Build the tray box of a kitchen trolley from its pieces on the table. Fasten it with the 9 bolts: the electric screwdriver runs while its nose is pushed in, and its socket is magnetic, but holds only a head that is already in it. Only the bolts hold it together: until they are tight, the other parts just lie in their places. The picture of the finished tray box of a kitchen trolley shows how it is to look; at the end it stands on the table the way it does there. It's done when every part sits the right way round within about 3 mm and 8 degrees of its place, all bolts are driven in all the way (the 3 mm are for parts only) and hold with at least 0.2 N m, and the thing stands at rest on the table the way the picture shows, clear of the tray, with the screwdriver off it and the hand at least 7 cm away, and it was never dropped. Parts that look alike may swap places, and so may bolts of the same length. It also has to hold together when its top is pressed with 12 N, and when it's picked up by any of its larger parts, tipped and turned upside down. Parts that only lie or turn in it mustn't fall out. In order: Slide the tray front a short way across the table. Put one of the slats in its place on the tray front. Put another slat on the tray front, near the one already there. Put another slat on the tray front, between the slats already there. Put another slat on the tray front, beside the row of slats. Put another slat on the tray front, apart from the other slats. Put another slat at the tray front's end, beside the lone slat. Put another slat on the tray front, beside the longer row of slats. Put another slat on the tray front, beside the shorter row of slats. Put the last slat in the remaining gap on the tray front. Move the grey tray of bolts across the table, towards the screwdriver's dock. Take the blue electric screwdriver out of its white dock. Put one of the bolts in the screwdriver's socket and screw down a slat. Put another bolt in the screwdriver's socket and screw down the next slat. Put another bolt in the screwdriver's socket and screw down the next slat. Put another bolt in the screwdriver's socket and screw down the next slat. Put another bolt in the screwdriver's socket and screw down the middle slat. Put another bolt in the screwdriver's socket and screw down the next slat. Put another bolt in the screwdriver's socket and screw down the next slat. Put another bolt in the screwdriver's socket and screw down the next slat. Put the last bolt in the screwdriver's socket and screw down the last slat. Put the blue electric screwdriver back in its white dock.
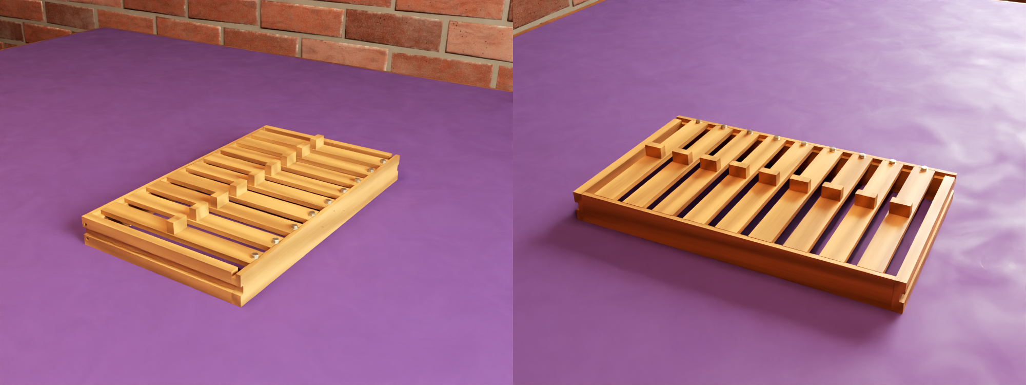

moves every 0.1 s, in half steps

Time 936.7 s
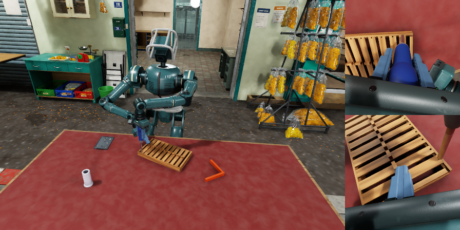C528 R463704533556560443429499429000e374670606 L458682513502600501430501571036e522631547

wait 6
L503500499
L504502501
L502504501
L496504502
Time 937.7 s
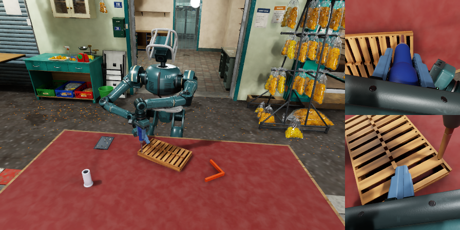C528 R463703533556560443429499429000e374670606 L458682513502600501430501571036e523631547

L493504503
L492504504
L496504502
L501504498
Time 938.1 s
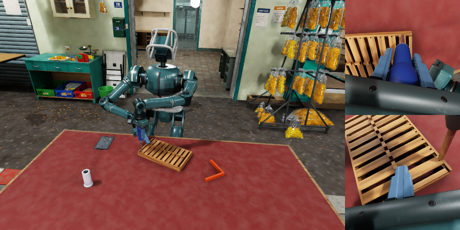C528 R463703533556560443429499429000e374670606 L457682514502600500430501571036e521631547

L505502496
L508502496
L506504499
L502504504
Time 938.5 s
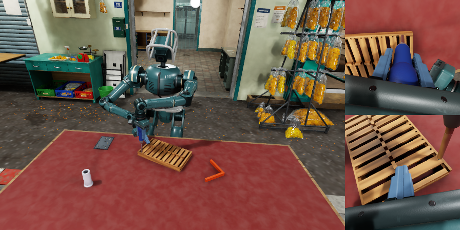C528 R463703533556560443429499429000e374670606 L458682513502600501430501571036e523631547

L498502506
L494504505
L495504504
L500502500
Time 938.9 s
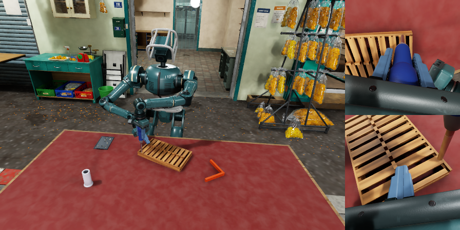C528 R463703533556560443429499429000e374670606 L457682514502600500430502571036e522631547

L501502498
L501502498
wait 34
L500504500
L500508500
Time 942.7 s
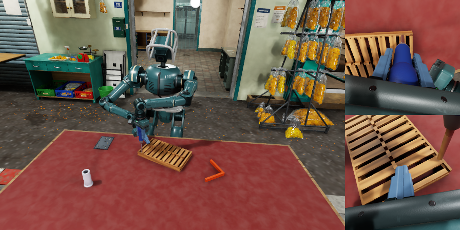C528 R463703533556560443429499429000e374670606 L457682514502600501430501571036e522631547

L500512500
L500512500
L500512500
L500514500
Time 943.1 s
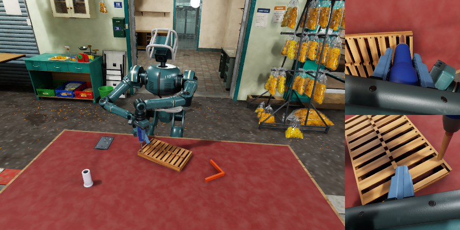C528 R463703533556560443429499429000e374670606 L458683514502600501430501571036e522631547

hold
L500514500
hold
L500514500
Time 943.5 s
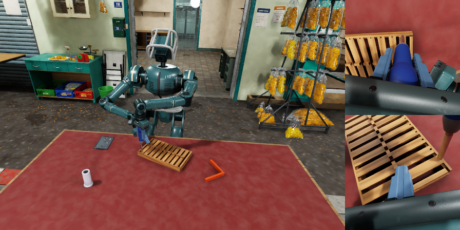C528 R463703533556560443429499429000e374670606 L457683514502600500430501571036e522631547

hold
L500514500
L500516500
hold
